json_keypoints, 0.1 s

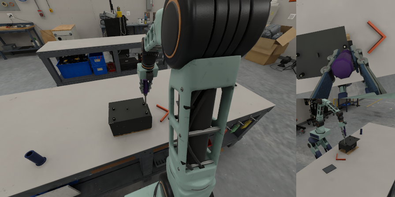R 538 -57 288, 26 1 -97, 0 -100 -1, 27. Base. Camera 0 108 691, 72 -25 -65, -32 -95 0
{"arm": {"points": [506.6, -57.6, 403.8, 537.8, -33.0, 288.1, 537.9, -80.4, 287.7]}, "base": [0.0, 0.0, 0.000]}

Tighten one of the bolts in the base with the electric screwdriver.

{"arm": {"points": [506.4, -57.5, 404.1, 537.8, -46.5, 288.4, 537.8, -66.9, 288.2]}}
